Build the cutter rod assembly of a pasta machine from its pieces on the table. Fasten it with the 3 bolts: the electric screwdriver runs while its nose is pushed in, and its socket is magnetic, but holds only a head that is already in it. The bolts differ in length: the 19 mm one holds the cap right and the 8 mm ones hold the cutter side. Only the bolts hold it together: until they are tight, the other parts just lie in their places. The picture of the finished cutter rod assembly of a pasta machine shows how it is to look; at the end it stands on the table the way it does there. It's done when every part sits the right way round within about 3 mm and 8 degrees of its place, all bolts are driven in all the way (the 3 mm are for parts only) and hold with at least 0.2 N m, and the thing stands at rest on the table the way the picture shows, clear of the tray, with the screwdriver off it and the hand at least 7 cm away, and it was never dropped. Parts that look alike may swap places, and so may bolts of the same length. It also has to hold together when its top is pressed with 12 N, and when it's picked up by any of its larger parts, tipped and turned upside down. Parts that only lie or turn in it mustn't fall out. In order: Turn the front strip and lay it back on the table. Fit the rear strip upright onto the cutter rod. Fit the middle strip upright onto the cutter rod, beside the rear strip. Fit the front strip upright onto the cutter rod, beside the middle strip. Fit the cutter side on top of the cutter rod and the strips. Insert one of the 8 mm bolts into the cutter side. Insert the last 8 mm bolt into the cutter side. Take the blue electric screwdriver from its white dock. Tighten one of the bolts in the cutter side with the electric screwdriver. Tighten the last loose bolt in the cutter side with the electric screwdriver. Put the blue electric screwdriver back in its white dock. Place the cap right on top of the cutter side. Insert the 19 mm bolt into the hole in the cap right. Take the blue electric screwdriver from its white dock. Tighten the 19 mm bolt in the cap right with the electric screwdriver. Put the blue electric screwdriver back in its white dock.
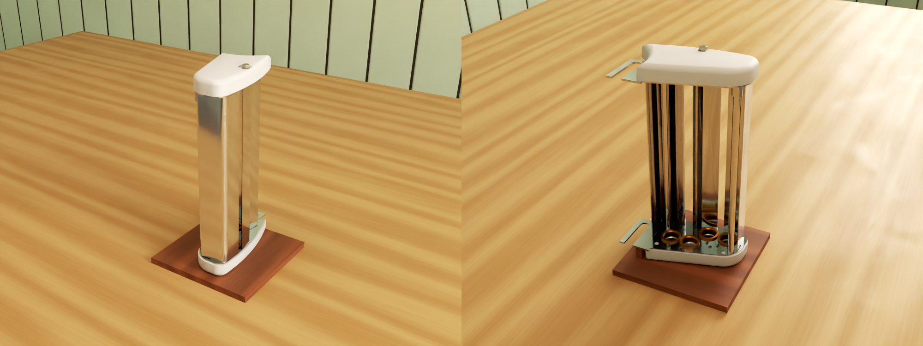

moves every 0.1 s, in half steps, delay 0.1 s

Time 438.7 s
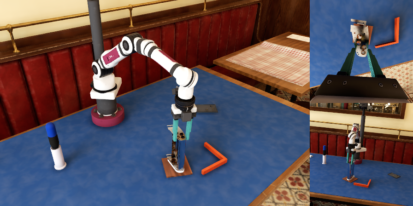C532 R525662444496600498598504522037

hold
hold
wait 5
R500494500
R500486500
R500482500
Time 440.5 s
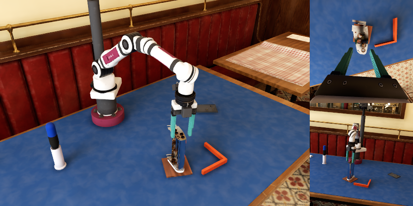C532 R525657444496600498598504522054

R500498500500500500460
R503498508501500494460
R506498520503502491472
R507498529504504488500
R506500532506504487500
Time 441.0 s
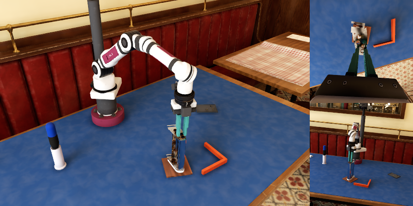C532 R525657446499600499598501521009

R505500530506504487500
R507498529506504487500
R504500521503502491500
R502502511
R501504502502500499500
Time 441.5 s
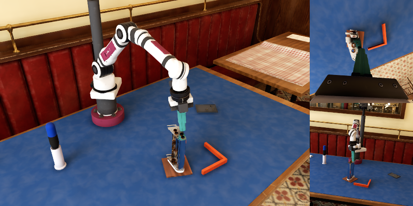C532 R527657453510599502598489518000

R500506500
R500506500
R500504500
R500504500
hold
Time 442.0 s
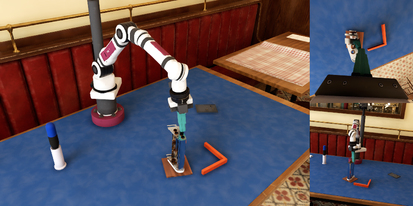C532 R527658453511599503598489518000

R500502500
hold
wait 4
R500502500
R500506500
R500508500
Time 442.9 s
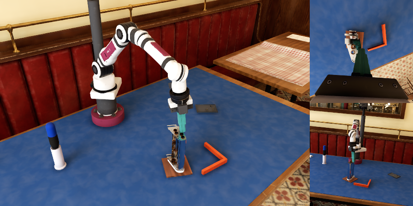C532 R527659453511599503598489518000

R500508500
hold
hold
hold
hold
R500506500
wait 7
R500502500
R500496500
R500492500
R497488502
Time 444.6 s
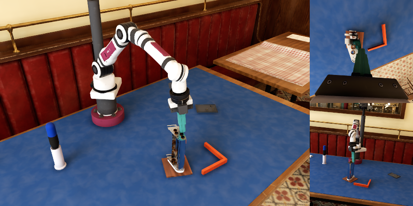C532 R527659453511599503598489518000

R489492512
R478496521497500499500
R473498528496500501500
R473500528496500501500
R482502519
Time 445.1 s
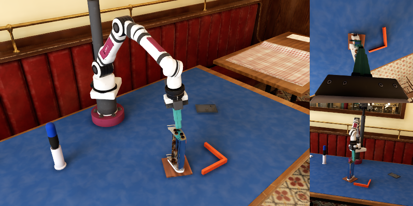C532 R523657458511599500598489518000

R493504507
R498508501
R500510500
hold
hold
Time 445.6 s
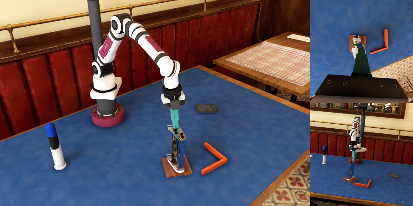C532 R521659459511599500598489518000

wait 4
R500504500
R500506500
R500508500
hold
hold
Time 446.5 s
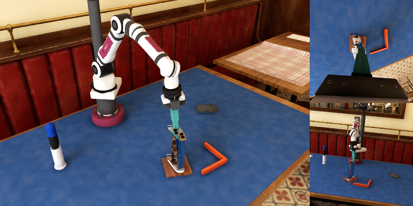C532 R521659459511599500598489518000

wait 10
R500504500
R500500500
R500494500
R500488500
R501488494499500503500
R501494480498500508500
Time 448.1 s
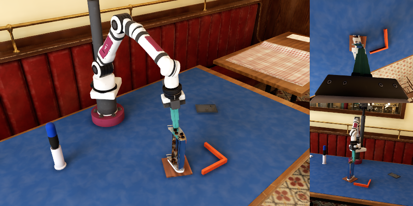C532 R521658459511599500598489518000

R501500468499500513500
R501500461498500516500
R503500460497500517500
R503500460495500518500
R503502460495500518500
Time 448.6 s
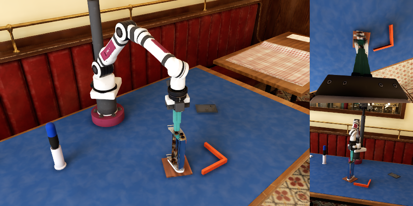C532 R521657452500600499598500518000

R503502460497500517500
R504502466497500514500
R501504480
R501506494
R500508500
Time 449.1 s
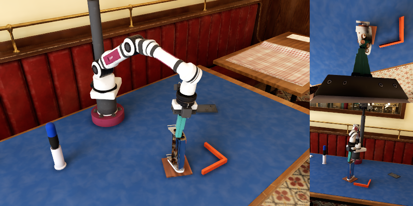C532 R521657443487599497597513518000

R502508499
hold
hold
hold
hold
